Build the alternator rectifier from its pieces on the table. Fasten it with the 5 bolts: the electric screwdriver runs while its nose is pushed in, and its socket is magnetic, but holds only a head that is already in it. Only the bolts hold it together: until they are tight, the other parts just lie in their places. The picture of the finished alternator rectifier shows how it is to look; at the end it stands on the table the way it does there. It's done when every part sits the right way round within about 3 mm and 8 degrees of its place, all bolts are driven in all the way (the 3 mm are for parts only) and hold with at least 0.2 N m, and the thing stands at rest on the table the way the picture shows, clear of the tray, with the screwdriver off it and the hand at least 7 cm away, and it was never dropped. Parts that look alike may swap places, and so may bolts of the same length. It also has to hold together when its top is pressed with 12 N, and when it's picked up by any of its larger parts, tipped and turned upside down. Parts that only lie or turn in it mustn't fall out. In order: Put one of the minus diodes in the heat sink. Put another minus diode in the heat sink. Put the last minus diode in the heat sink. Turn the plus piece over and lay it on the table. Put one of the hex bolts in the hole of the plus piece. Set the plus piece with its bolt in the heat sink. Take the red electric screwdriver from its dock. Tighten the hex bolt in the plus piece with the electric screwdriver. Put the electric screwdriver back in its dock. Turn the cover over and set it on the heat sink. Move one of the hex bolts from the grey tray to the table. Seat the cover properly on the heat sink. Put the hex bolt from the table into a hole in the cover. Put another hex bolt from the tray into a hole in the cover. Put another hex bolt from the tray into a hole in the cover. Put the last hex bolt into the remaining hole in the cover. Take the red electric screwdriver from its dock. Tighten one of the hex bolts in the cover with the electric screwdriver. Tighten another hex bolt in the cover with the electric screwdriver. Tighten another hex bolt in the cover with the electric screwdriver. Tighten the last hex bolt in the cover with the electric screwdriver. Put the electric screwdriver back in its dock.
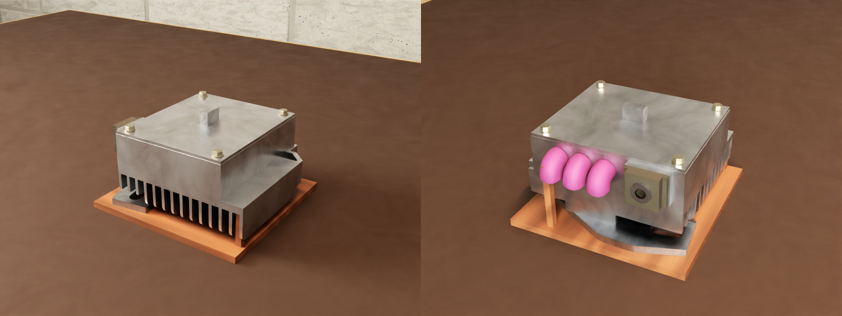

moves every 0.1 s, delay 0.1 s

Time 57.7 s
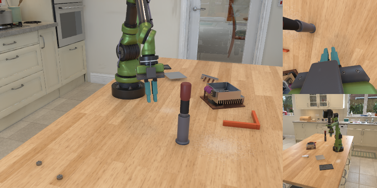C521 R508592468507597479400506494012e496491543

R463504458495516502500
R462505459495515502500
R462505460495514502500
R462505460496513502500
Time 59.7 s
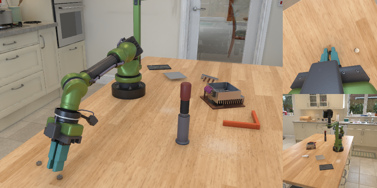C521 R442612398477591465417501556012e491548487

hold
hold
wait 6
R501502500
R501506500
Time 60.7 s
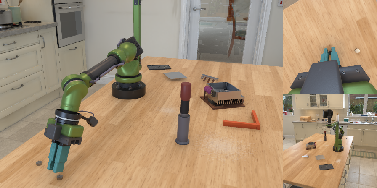C521 R442612398477591465417501556012e491548487

R501510500
R501510500
R501508501
R500505501
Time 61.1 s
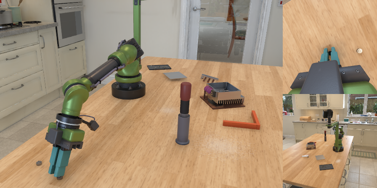C521 R443616398477591465417501556012e491550487

R500503500
hold
hold
hold
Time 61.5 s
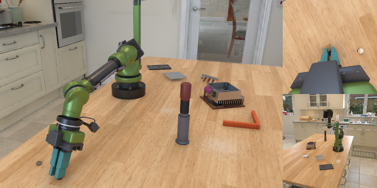C521 R443617399477591465417501556012e492550487

hold
hold
hold
R500500500500500500495
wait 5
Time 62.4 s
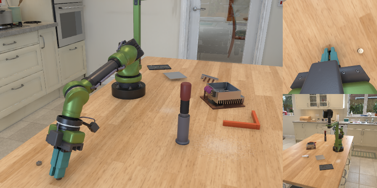C521 R443617399477591465417501556009e492550487

R500500500500500500497
R500500500500500500497
R500500500500500500497
R500500500500500500497
R500500500500500500497
R500500500500500500497
R500500500500500500497
R500500500500500500497
R500500500500500500497
R500500500500500500497
R500500500500500500497
R500500500500500500497
R500500500500500500497
R500500500500500500497
hold
R500500500500500500497
R500500500500500500497
R500500500500500500497
R500500500500500500497
R500500500500500500497
R500500500500500500497
hold
hold
R500500500500500500497
hold
R500500500500500500497
R500500500500500500497
R500500500500500500497
R500500500500500500497
R500500500500500500497
hold
hold
hold
hold
hold
R500500500500500500497
hold
hold
hold
hold
hold
R500500500500500500497
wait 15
R500499500
R500496500
R502491501
R506484503
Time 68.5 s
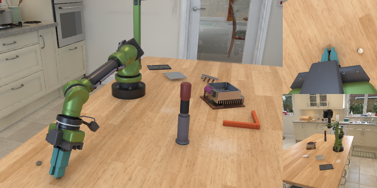C521 R443616399477591465417501556009e491550487

R511478507501501499500
R517472513e520480509
R524468518502502498500
R530467521502502497500
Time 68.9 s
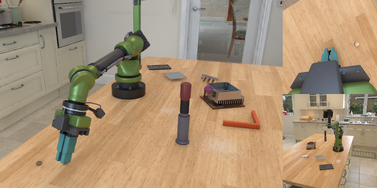C521 R447607402477591465418501557009e497543489

R533468524502502497500
R536471527503501497500
R538474528504501497500
R538476529504500498500
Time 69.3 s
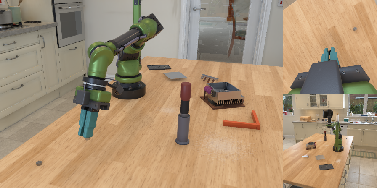C521 R464592413481593468419504559009e509530498

R539477530504500498500e526479528
R540478530504500498500
R540480531504499498500
R540481533503498499500
